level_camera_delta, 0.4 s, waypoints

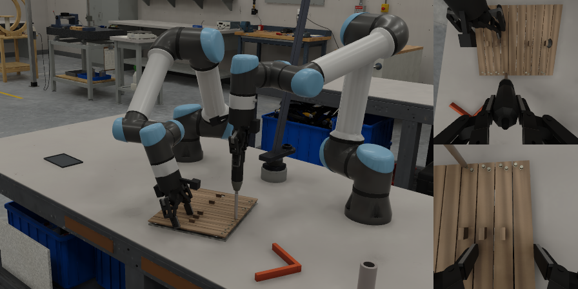R -84 668 1417, 34 94 -7, -38 6 -92, 85. L 80 471 1429, -1 100 0, 38 1 92, 35. Camera 698, 1 29 96, 100 -3 0

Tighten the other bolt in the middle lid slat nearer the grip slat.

R500503500499500500500 L500506500500500500490
